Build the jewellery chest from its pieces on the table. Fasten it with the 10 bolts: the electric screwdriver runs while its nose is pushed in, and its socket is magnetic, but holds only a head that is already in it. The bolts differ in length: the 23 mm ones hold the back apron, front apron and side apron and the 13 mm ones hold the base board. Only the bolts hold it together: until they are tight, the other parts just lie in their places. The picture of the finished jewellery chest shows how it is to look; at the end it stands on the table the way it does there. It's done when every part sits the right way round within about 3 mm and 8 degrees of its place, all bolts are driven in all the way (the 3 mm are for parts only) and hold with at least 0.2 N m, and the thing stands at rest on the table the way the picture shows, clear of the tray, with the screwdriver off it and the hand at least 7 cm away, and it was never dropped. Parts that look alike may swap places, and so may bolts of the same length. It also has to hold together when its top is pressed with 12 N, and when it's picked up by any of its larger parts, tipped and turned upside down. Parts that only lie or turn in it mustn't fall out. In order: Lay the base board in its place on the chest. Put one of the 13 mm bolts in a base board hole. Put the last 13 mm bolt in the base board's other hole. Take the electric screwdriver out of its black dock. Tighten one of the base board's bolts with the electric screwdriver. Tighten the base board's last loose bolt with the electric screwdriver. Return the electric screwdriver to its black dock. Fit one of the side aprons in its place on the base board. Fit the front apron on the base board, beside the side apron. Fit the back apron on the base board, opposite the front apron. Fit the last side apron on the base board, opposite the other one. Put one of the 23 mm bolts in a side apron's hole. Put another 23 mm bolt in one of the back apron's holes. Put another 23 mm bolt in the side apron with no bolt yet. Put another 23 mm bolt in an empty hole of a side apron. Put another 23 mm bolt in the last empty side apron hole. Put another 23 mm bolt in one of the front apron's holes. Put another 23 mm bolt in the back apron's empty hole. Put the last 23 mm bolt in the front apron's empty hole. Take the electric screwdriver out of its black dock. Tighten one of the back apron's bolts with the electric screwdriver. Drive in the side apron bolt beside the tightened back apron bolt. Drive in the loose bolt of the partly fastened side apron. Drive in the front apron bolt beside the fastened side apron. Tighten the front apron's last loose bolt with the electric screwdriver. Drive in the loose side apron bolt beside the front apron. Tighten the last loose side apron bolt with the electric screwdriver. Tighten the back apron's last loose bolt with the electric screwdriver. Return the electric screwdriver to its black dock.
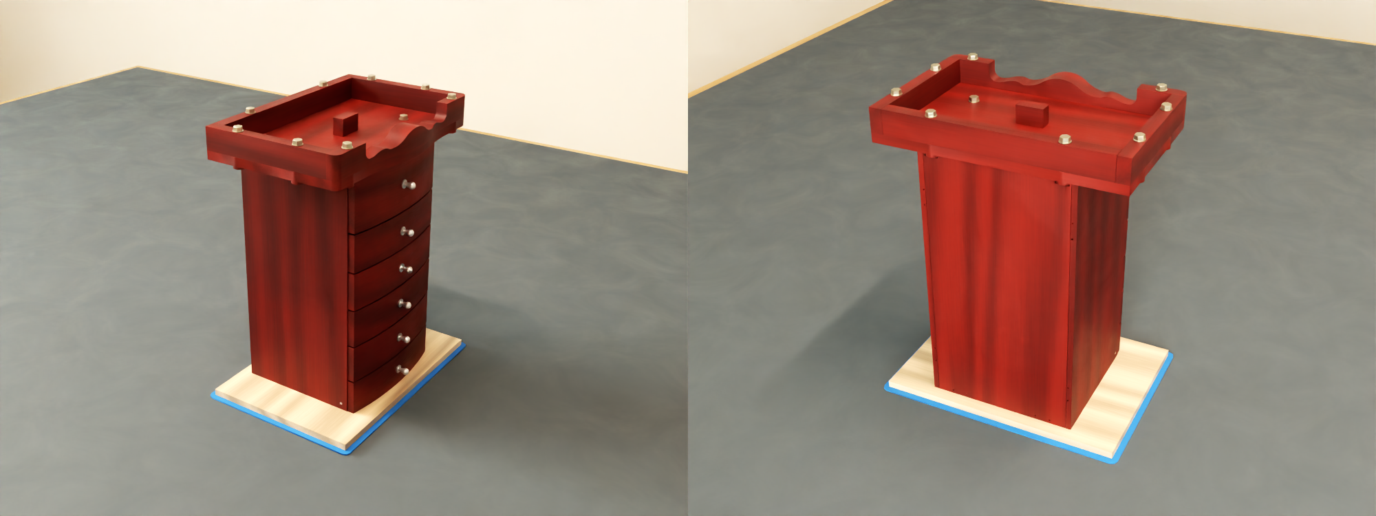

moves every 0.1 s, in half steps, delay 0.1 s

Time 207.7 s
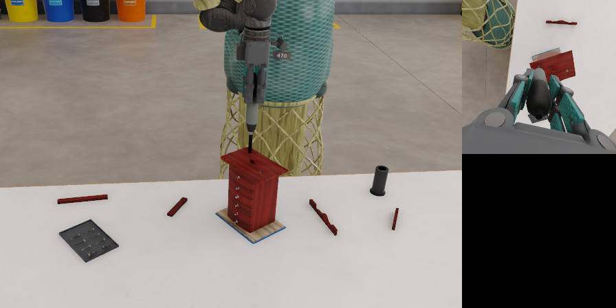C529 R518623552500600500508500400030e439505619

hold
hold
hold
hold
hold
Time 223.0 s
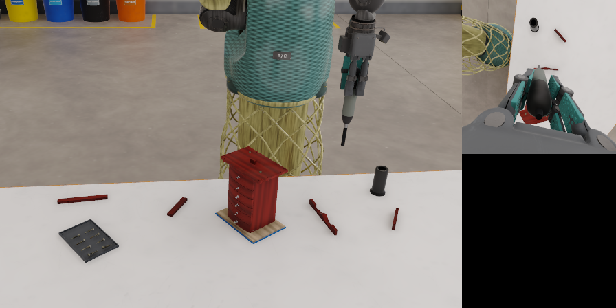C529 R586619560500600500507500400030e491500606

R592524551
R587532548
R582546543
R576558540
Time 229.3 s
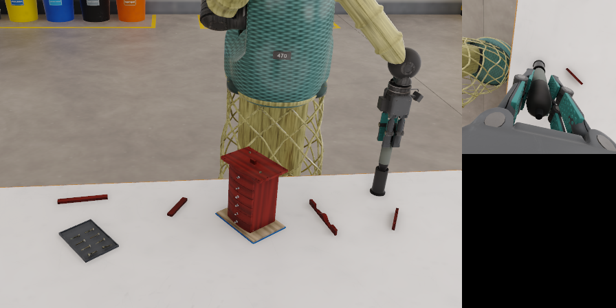C529 R622667580500600500507500400030e535526592

R500462500
R500464502
R500464502
R500464500
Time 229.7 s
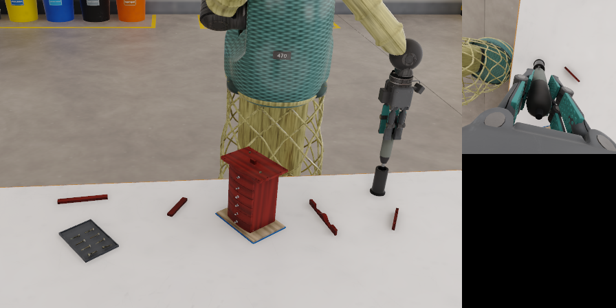C529 R622660580500600500507500400030e532523593

R500464498
R500464500
R500464500
R500464500
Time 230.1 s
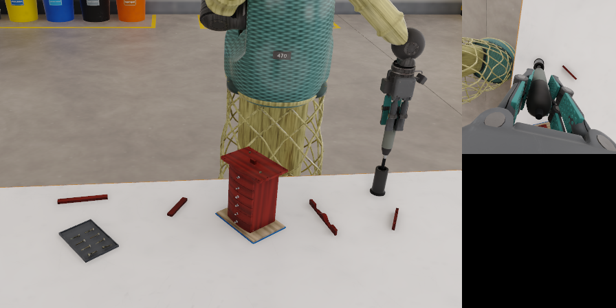C529 R622652580500600500507500400030e529520594

R500464500
R500468502
R500480502
hold
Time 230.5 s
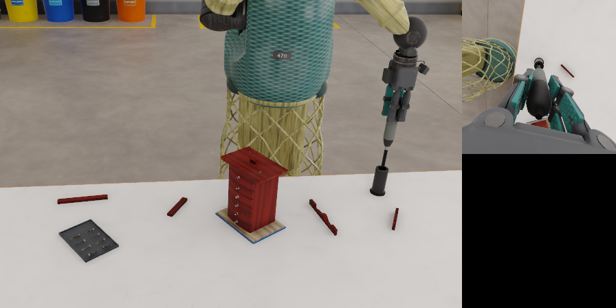C529 R622645580500600500507500400030e526517596

hold
hold
hold
hold
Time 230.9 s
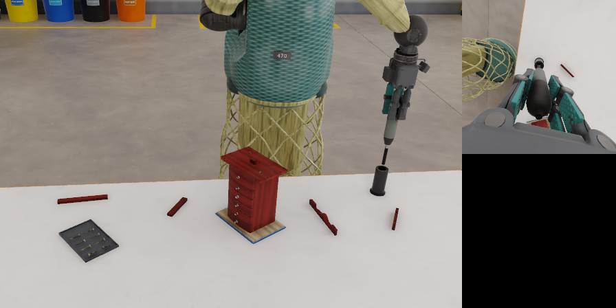C529 R622645580500600500507500400030e526516596

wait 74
R500498500
R500506500500496500500
R498518500500490500500
R498532498500482500500
R500538500500474498500
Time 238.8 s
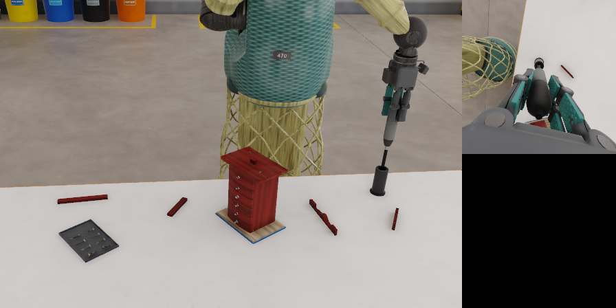C529 R622647580500600500511500401030e526518595

R500542502500470498500
R498542500498470500500
R500542500500474500500
R500540502500478500500
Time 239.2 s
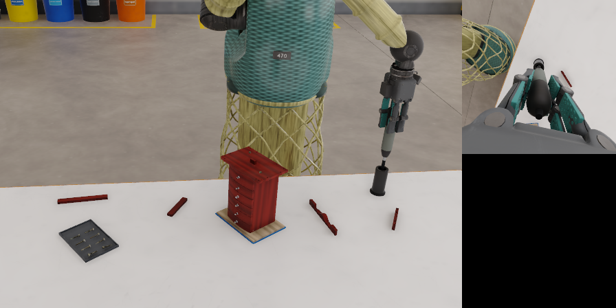C529 R621656580500600500531500405030e527524590

R500536500500486500500
R500526500
R500518500
R500512500
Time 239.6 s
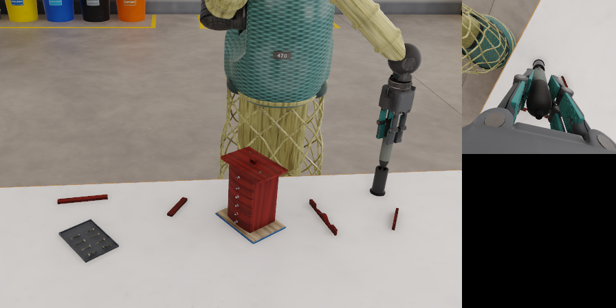C529 R622664580500600500541500409030e529530587

R500508500
R500504502
R500502502
R498502500
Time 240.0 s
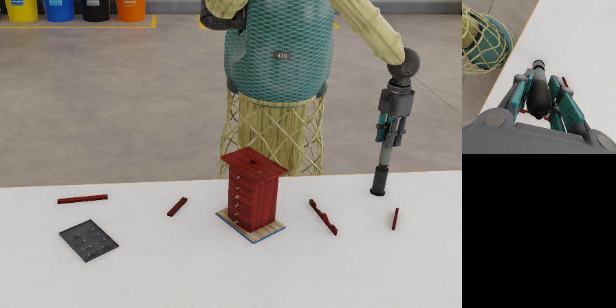C529 R622667580501600500541500409030e530531586

R498502500
R500502500
R500502502
R500504500
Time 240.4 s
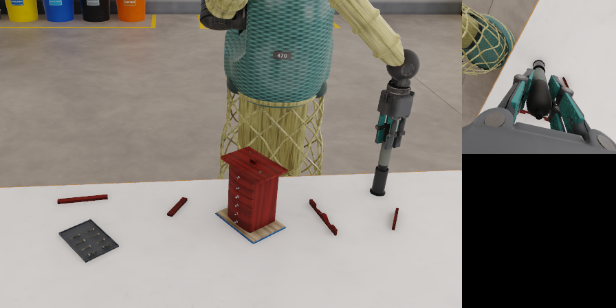C529 R621668580501600500541500409030e530531586

R500502500
hold
hold
hold
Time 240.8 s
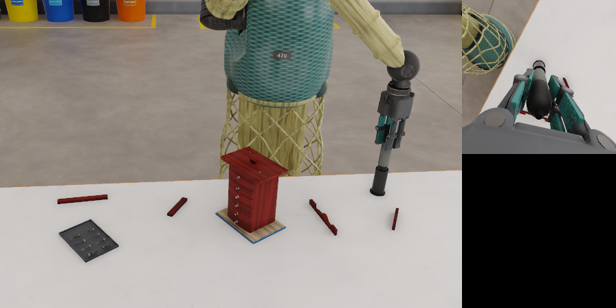C529 R622668580500600501541500409030e531532586

hold
R500500500498500498524
hold
hold
R500498500500500500500
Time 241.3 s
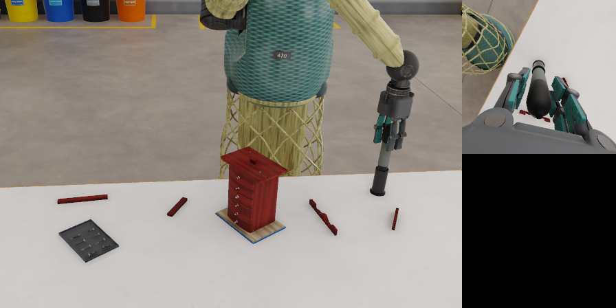C529 R621668580501600500541499409057e531532586

hold
R500500500
hold
hold
hold
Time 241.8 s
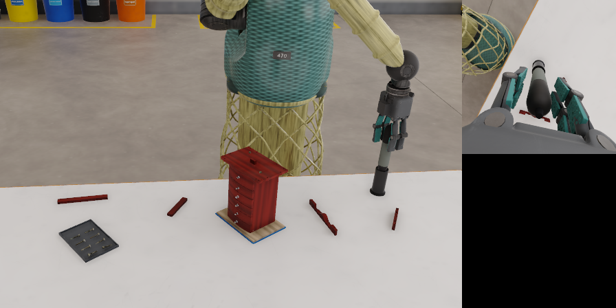C529 R621668580501600500541499409054e531532586

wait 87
R500488500
R500472500
R500454500
R500438500500498500500
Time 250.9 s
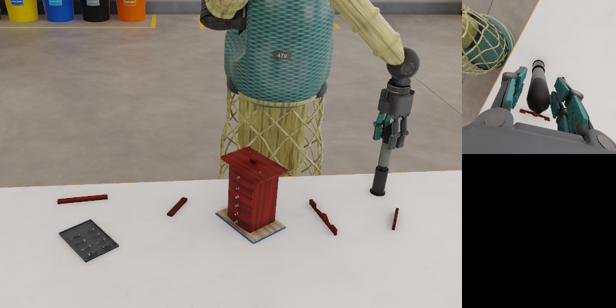C529 R622666580501600500541499409054e529530586

R500420500500492500500
R500406502500486500466
R499400492500484500500
R499406480500482502500
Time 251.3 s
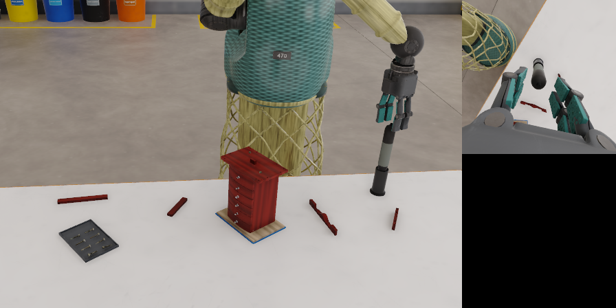C529 R622649580501600499546499411051e522523589

R497432450500480502500
R498464417502480502500
R497488397502482500500
R495500389500482500500
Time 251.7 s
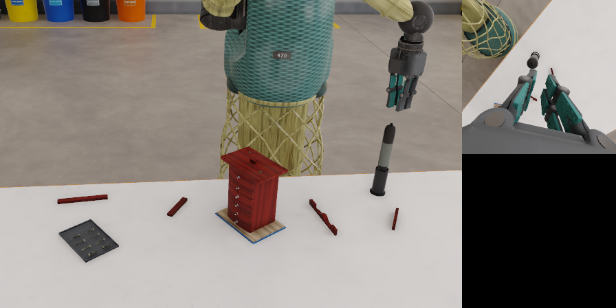C529 R621634570501600500558499419020e514523587

R496508391498480500500
R497516397498480500500
R498536405498480500500
R497558413498480500500
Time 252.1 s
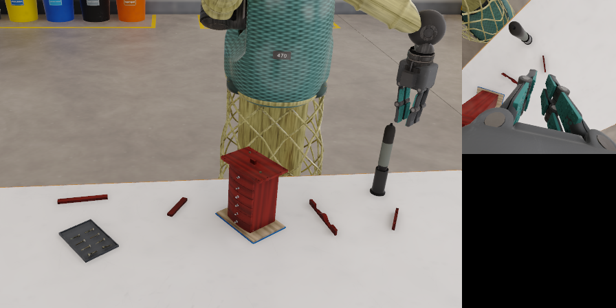C529 R620635547501600500569500428020e512535579

R498578431498482500500
R501592449498482500500
R501602469498480498500
R501606484498480498500
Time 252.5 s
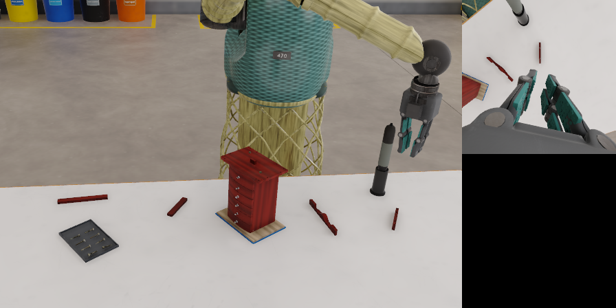C529 R620650531500600501579500439020e515550572

R499608494498480500500
R500606498498480500500
R502606502498482498500
R500608502498482500500
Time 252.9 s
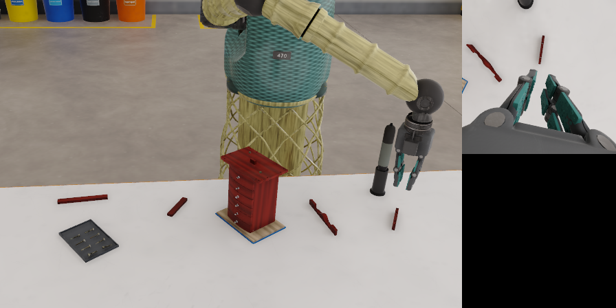C529 R620673528500600500587500451020e518564567

R500602502500484500500
R502594502500488500500
R500578500498492498500
R498558502
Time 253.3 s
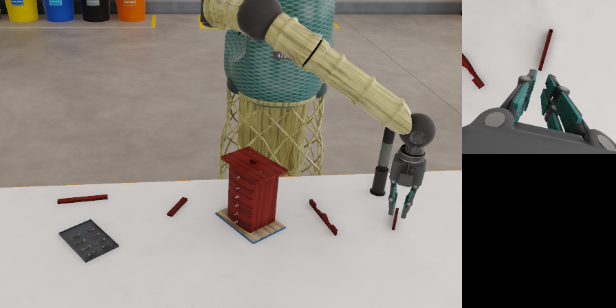C529 R620695528500600501592500461020e521579564

R498540502
R501528504500500500500
R502514500
R500504500
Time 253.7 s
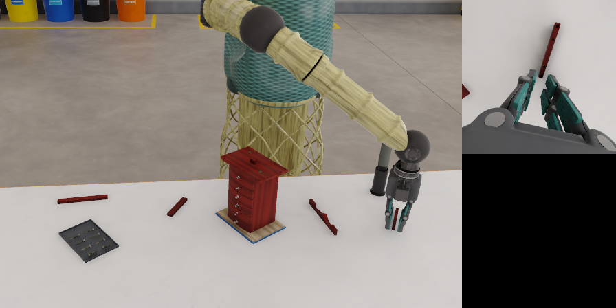C529 R620705529501600500593500463020e522585564

hold
hold
hold
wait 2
R500500500
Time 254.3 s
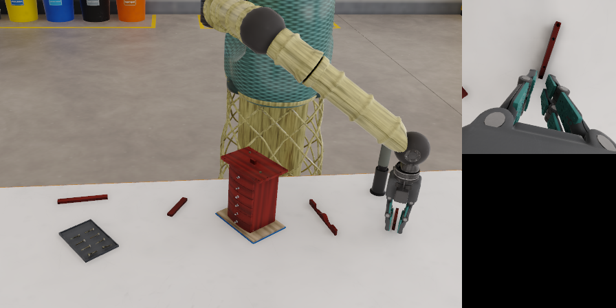C529 R620705529501600500593499463020e522585564

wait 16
R500502500
R500506500
R500510500
R500510500
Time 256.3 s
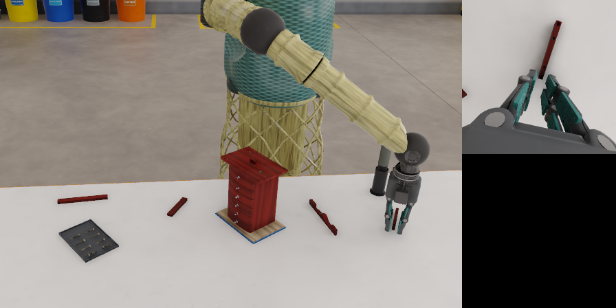C529 R620706529501600500593499463020e523586564

R500508500
R500508500
R500508500
R500508500
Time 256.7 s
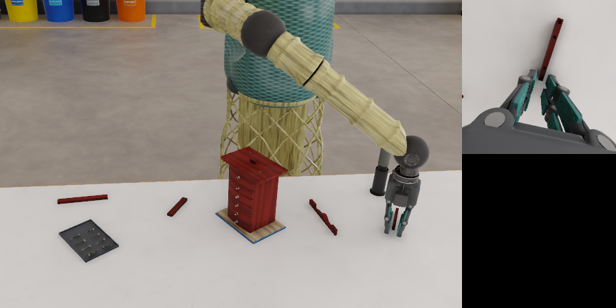C529 R620709529500600500593500463020e523587563

hold
hold
hold
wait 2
R500500500500500500480
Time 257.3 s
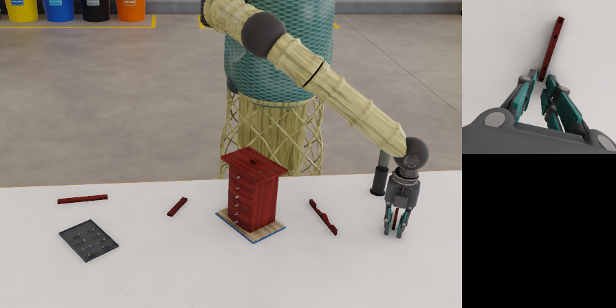C529 R620709529501600500593499463020e523588563

hold
hold
hold
hold
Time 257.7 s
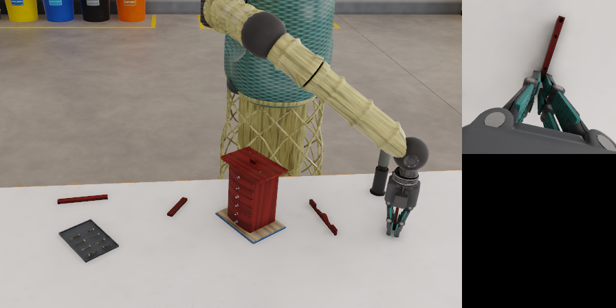C529 R620709529501600500593499463008e523588563

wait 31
R498490502
R498476502e498476502
R494456501500500498500
R488440500499500496500
R480420499496502490500
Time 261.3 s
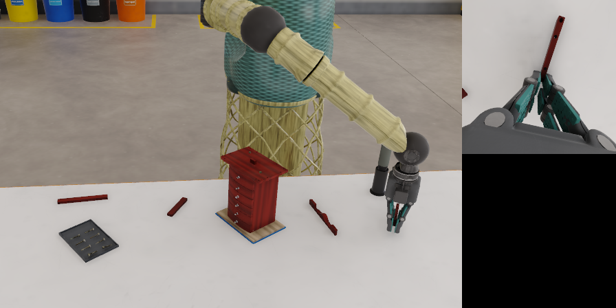C529 R619704529501600500593499463008e522583564

R476408502493504483500
R476398502492504475500
R472398501489504471500
R464402500489506469500
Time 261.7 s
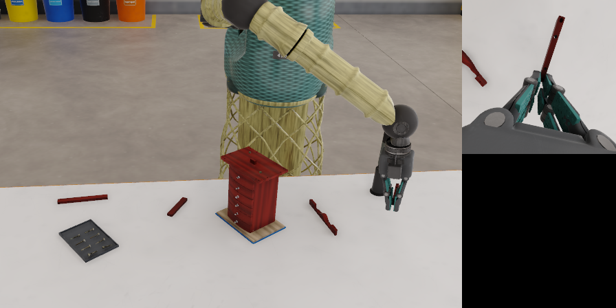C529 R614686529513599494591486461008e508568564

R452406502489506469500
R438414503487504470500
R425424503486504468500
R414442505487506470500
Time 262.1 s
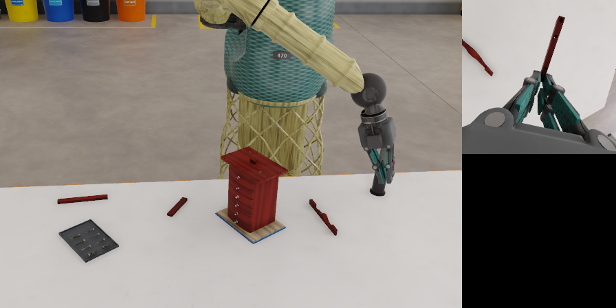C529 R604665529534592483584462461008e485552569

R408456506487506470500
R408468506487504472500
R410480505487504474500
R414488505487504474500e361548528
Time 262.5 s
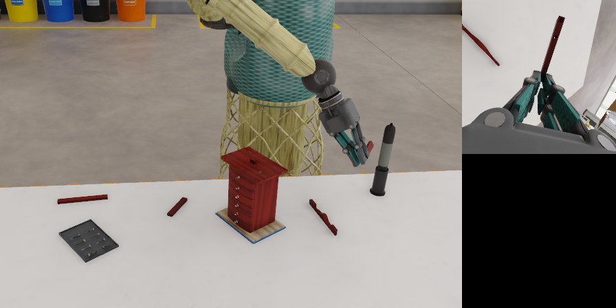C529 R585655530553580472571440463008e459542578

R419494504488504476500
R423496503488504478500
R423498503488504478500
R419500504488504478500
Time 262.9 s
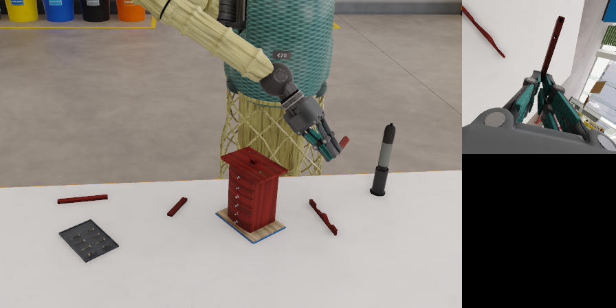C529 R567652532565567463558425467008e428558584

R415500502486506476500
R411500503485506474500
R405500504483504474500
R409500503483504474500
